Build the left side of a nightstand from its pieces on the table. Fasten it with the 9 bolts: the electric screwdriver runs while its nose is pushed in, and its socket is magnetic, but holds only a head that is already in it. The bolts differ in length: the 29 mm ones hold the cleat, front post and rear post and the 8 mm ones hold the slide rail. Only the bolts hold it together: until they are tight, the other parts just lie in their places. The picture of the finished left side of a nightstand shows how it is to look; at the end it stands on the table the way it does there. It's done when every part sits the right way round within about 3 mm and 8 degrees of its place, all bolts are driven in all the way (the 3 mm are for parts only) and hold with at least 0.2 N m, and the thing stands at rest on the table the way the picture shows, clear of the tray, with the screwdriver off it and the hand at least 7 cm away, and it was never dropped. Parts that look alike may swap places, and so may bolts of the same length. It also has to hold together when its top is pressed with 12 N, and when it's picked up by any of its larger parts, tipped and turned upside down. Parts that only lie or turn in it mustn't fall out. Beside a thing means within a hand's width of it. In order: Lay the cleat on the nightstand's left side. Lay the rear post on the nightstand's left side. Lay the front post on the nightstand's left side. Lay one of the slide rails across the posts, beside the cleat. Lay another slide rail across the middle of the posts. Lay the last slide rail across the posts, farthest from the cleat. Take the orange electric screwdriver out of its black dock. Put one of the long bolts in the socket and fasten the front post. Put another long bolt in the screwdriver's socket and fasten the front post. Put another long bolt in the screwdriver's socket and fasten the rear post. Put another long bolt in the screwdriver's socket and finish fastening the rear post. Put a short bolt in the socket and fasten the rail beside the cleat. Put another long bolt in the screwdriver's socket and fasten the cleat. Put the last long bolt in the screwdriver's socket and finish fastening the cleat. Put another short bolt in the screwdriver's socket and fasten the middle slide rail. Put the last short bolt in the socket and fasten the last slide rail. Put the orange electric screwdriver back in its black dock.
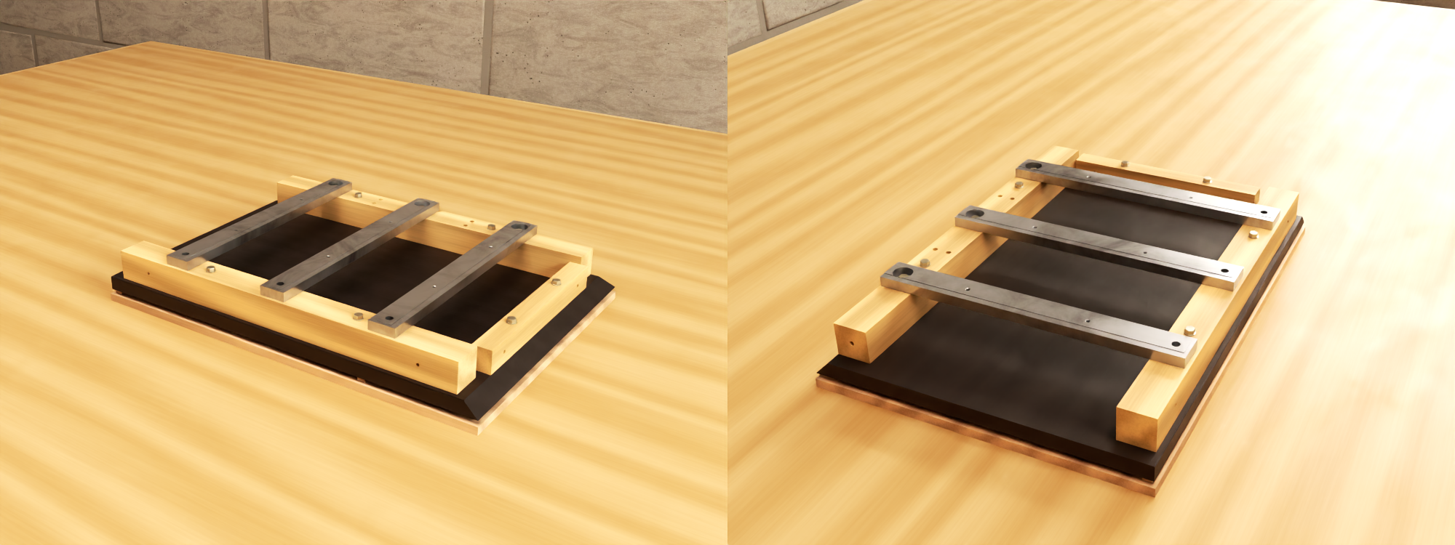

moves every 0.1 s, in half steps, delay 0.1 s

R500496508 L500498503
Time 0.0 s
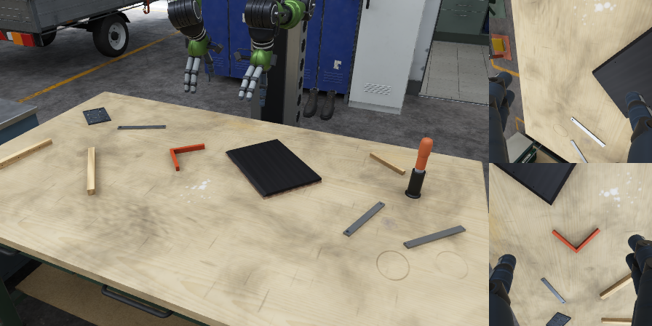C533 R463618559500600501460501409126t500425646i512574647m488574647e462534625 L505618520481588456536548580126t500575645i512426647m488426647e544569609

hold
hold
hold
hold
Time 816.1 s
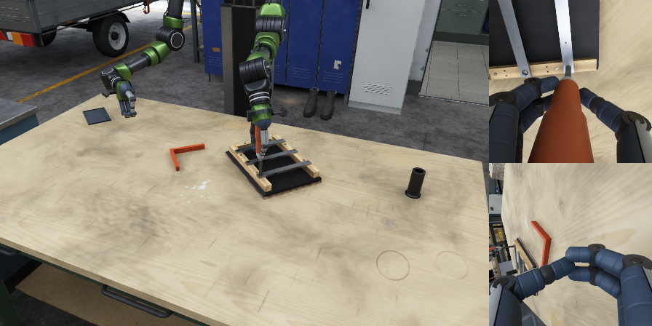C533 R388672608540561432453577542000t500496629i512504630m488503630e414625713 L510658516500600500525500403019t500516644i512479646m488481646e521594618

L503486506
L503476506i500518494
L501466507
L503450506
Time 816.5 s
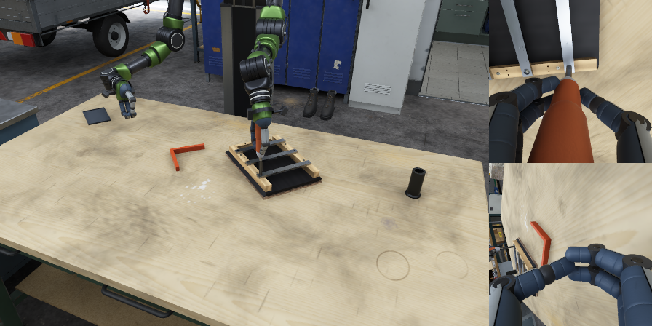C533 R388672608540562432453577542000t500496629i512504630m488503630e414625713 L510657516500600500525500403019t500517644i512479646m488481646e522596619

L507438507
L523440508500496500500
L541444513500490500500
L568452517501482501500
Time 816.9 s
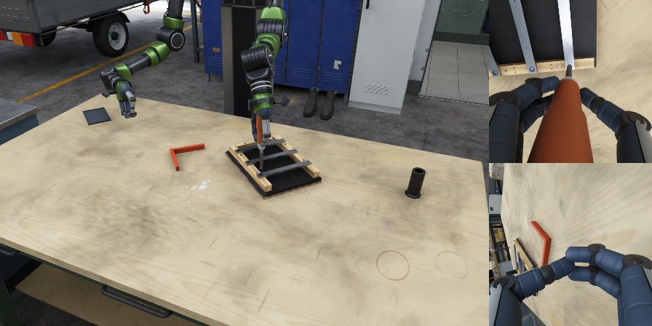C533 R388672608540562432453577542000t500496629i512504630m488503630e414625713 L512648517500600500526500403019t500516644i512479646m488481646e523597620

L592460524501476501500
L610466528501470501500
L618470532501468499500
L620470532501468499500
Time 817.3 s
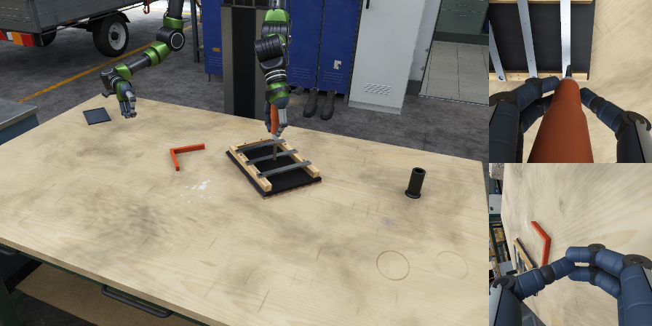C533 R388672608540562432453577542000t500496629i512504630m488503630e414625713 L526642520499600500539500408019t500516644i512479646m488481646e529601622

L622470531501468499500
L625470531501468501500
L623470529501468501500
L622470531501468499500
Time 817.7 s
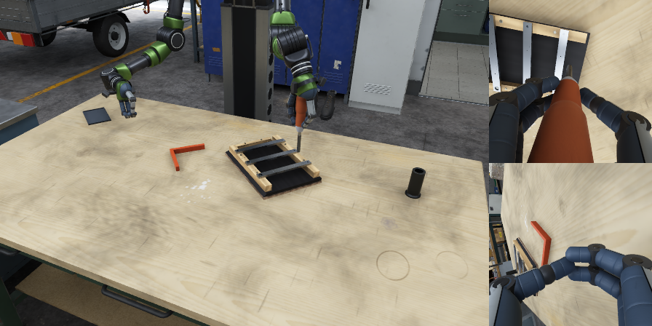C533 R388672608540562432453577542000t500496629i512504630m488503630e414625713 L546637525499600500554501416019t500516644i512479646m488481646e537602624

L622470531501468499500
L618472529501468499500
L610472528500470500500
L593476525500474500500
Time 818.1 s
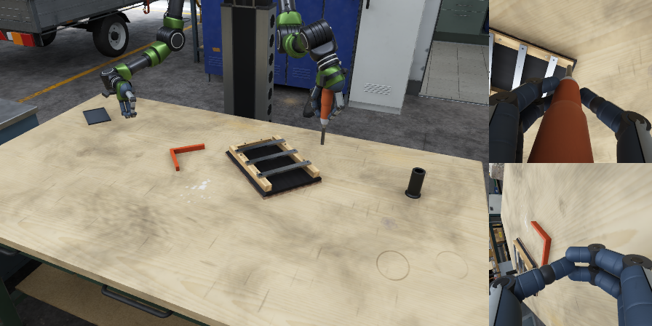C533 R388672608540562432453577542000t500496629i512504630m488503630e414625713 L565633529499600501568501427019t500516644i512479646m488481646e544602624

L571480520501480499500
L547484513
L524490507501494499500t500479490
hold
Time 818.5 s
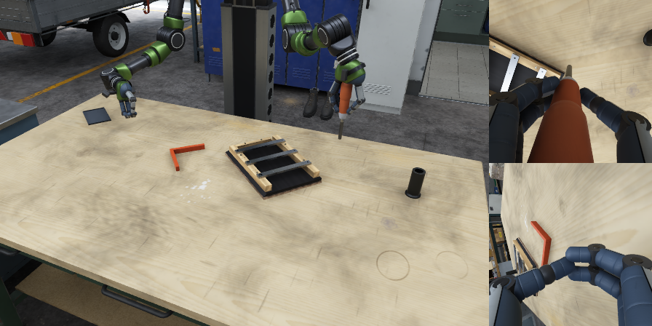C533 R388672608540562432453577542000t500496629i512504630m488503630e414625713 L576631532499600501575501434019t500516644i512479646m488481646e548601624

L501496504
hold
hold
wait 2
B500505500
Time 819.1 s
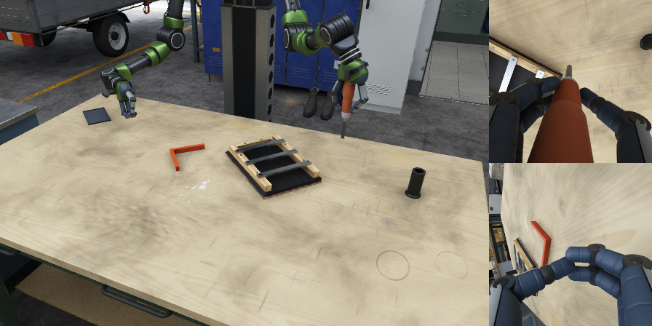C533 R388672608540562432453577542000t500496629i512504630m488503630e414625713 L577631532499600501576501435019t500516644i512479646m488481646e548601624

B500515500
B500528499
B499539498
B499547498
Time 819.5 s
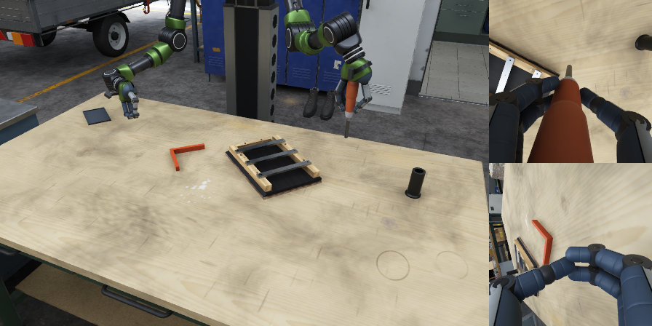C533 R394672605540561432453578542000t500496629i512504630m488503630e424625709 L583630529500600501576501435019t500516644i512479646m488481646e558601619

B499554499
B499559499
B499560498
B499559498
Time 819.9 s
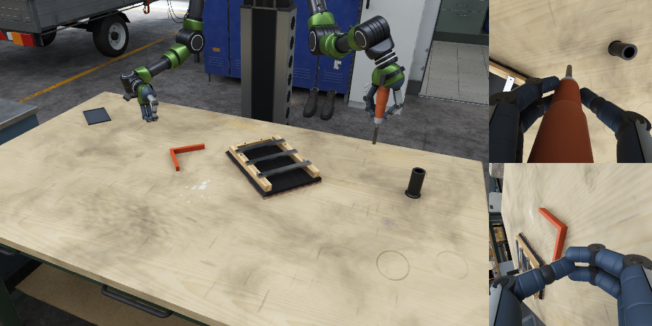C533 R417672596540562432453577542000t500496629i512504630m488503630e447625700 L606631519499600501575501434019t500516644i512479646m488481646e580601610

B499556498
B500551498
B500544499
B499535499
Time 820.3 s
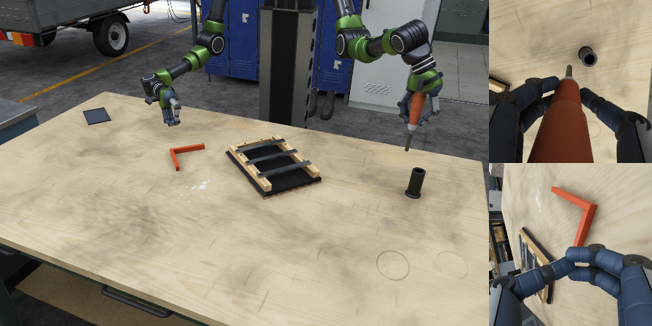C533 R438672588539562432453577543000t500496629i512504630m488503630e467625692 L626631509499600501575502434019t500516644i512479646m488481646e600601601

B499523499
B500511499
hold
hold
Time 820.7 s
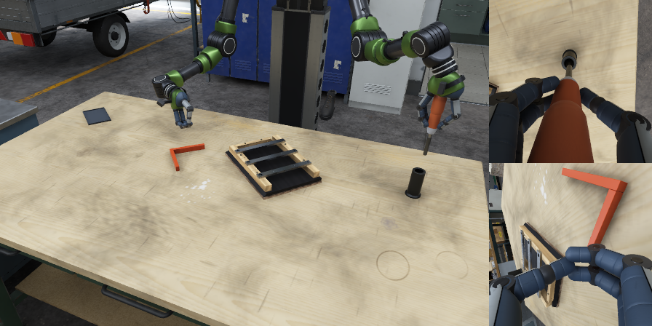C533 R446672585539562432453577543000t500496629i512504630m488503630e473625689 L634631506499600501575502434019t500516644i512479646m488481646e605601598

hold
hold
hold
hold
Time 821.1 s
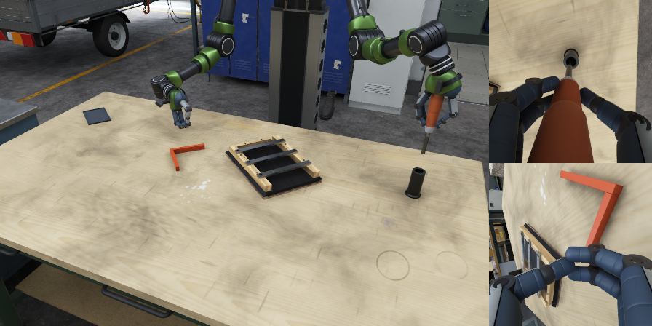C533 R445672585539562432453577543000t500496629i512504630m488503630e473625689 L633631506500600501575501434019t500516644i512479646m488481646e605601598

hold
hold
hold
hold
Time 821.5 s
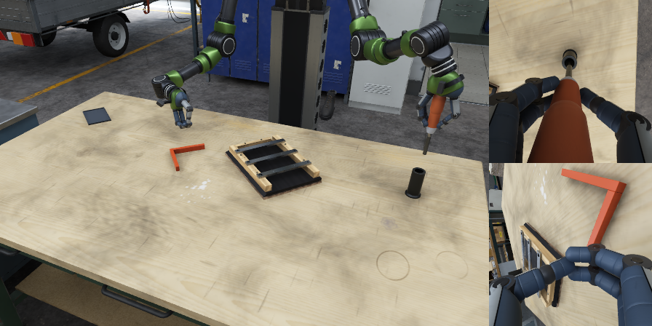C533 R445672585539562432453577543000t500496629i512504630m488503630e473625689 L633631506499600501575501434019t500516644i512479646m488481646e605601598

hold
hold
hold
hold
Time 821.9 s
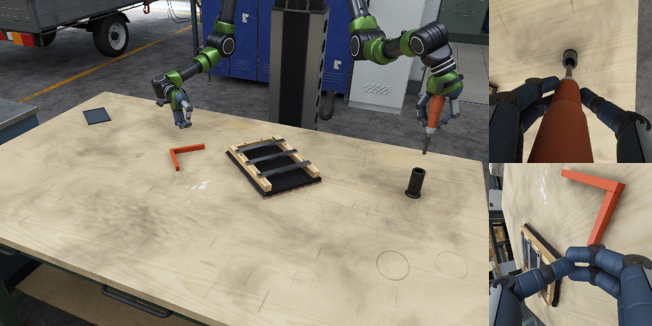C533 R445672585539562432453577543000t500496629i512504630m488503630e473625689 L633631506499600501575501434019t500516644i512479646m488481646e605601598

hold
L497496500
L496500496
L496506493500498500500
L496514493
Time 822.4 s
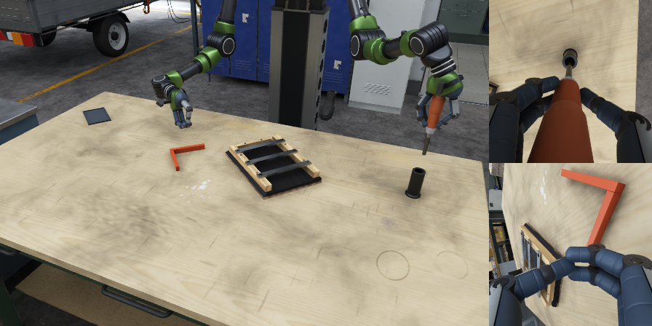C533 R445672585539562432453577543000t500496629i512504630m488503630e473625689 L633632505499600501575501434019t500516644i512479646m488481646e605601598

L496524496
L499528499
L499524501
L500518503
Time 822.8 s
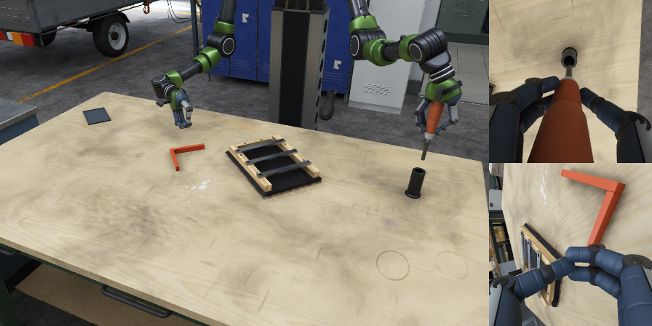C533 R445672585539562432453577543000t500496629i512504630m488503630e473625689 L632636504499600502576502434019t500516644i512479646m488481646e605601598

L499508504499500499500m500517494
hold
hold
hold
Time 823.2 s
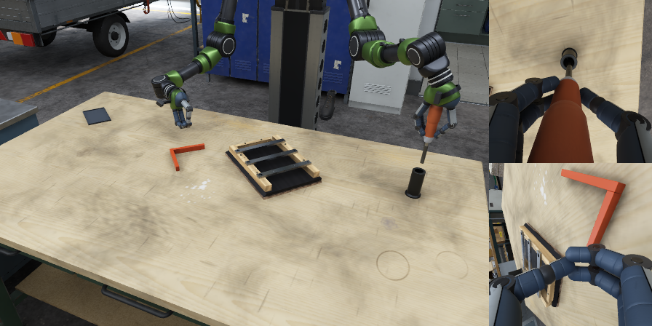C533 R445672585539562432453577543000t500496629i512504630m488503630e473625689 L632638504500600501575501434019t500516644i512479646m488481646e605601598

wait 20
L499498504
L499504504
L500514506
L500522506
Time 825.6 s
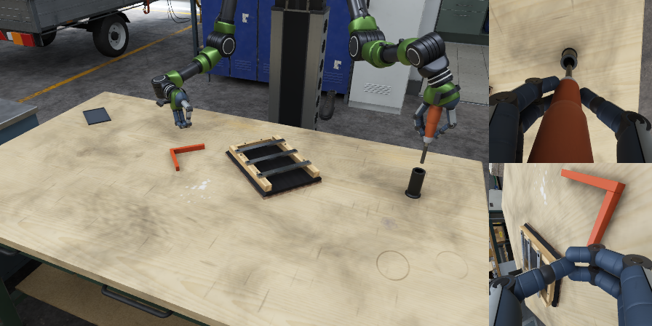C533 R445672585539562432453577543000t500496629i512504630m488503630e473625689 L632638504500600501576501434019t500516644i512479646m488481646e605602599

L500534506
L500542506
L500550506
L500554506
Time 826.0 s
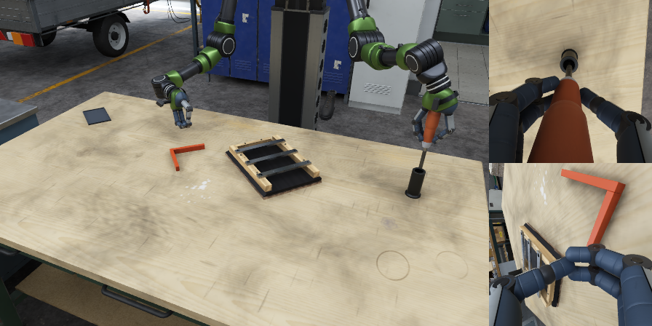C533 R445672585539562432453577543000t500496629i512504630m488503630e473625689 L632644505500600501576501434019t500516644i512479646m488481646e605603600

L500558506
L499558504
L499556504
L499552504
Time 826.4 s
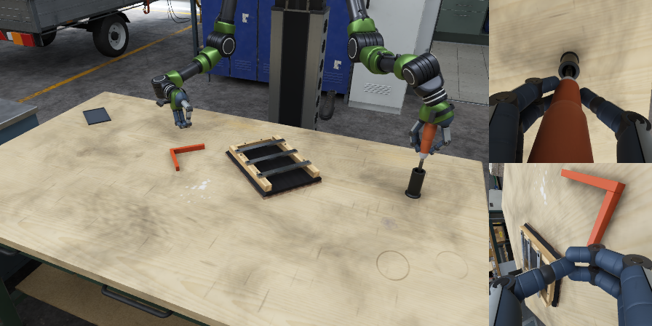C533 R445672585539562432453577543000t500496629i512504630m488503630e473625689 L633654505500600501576501434019t500516644i512479646m488481646e604604601

L499542504
L499530504
L499516504
hold
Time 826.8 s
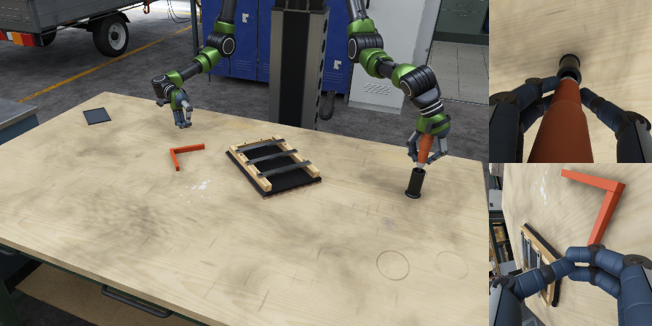C533 R445672585539562432453577543000t500496629i512504630m488503630e473625689 L633661505500600501576501434019t500516644i512479646m488481646e604605602

L500500503
hold
hold
hold
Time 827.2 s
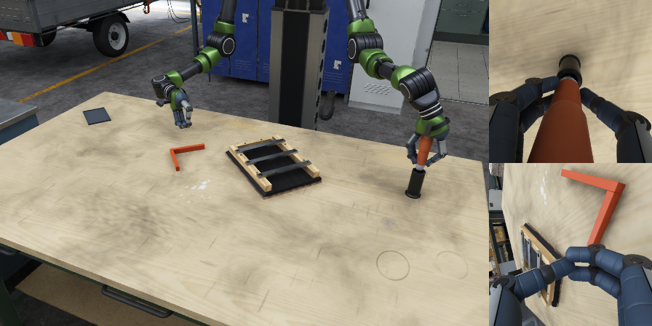C533 R445672585539562432453577543000t500496629i512504630m488503630e473625689 L633662505500600501576501434019t500516644i512479646m488481646e604605602

hold
L497496503
L499500501
L499504501
L500506503
L500506503
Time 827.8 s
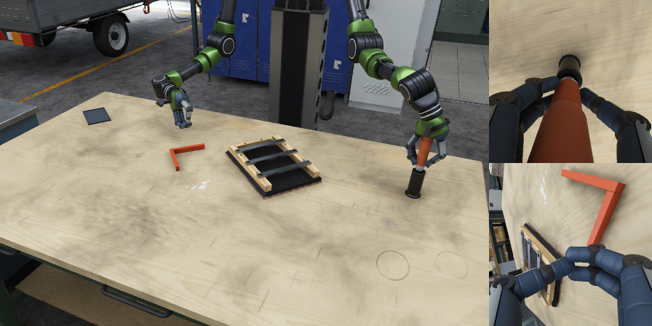C533 R445672585539562432453577543000t500496629i512504630m488503630e473625689 L632663505500600501576501434019t500516644i512479646m488481646e604604602

L500508503
L500508503
L500508503
L500508503
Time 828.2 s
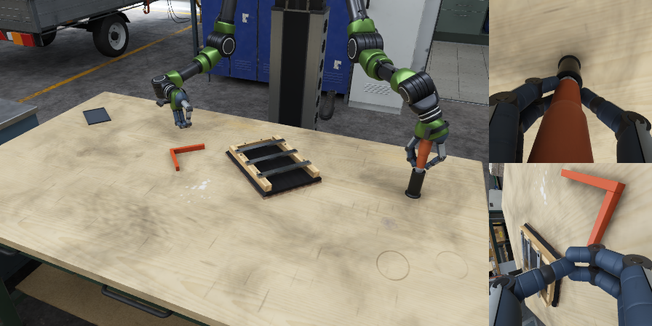C533 R445672585539562432453577543000t500496629i512504630m488503630e473625689 L633665505500600501576501434019t500516644i512479646m488481646e604604601

L499508501
L499508501
hold
L500496503
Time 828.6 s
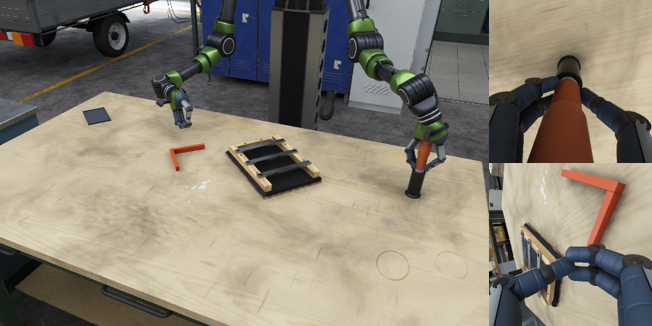C533 R445672585539562432453577543000t500496629i512504630m488503630e473625689 L633666505500600501576501434019t500516644i512479646m488481646e604604601

hold
hold
hold
hold
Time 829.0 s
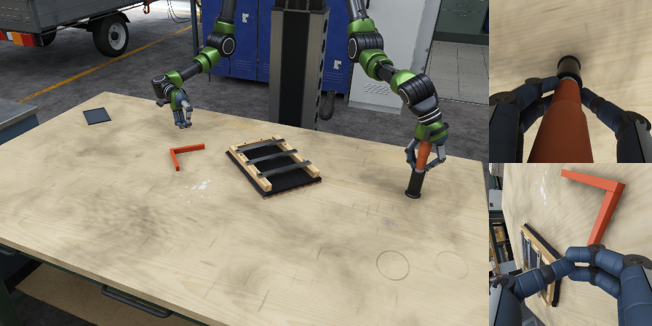C533 R445672585539562432453577543000t500496629i512504630m488503630e473625689 L633666505500600501576501434021t500517644i512479647m488480647e604604601

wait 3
Lt500481491i500517494m500516494
Lt500491497i500508498m500507498
Lt500501500i500499500m500499500
Lt500502500i500498500m500498500
Lt500502500i500498500m500498500
hold
Li500499500m500499500
Lt500510501i500490500m500490500
Lt500511501i500491500m500488500
Lt500510501i500494500m500491500
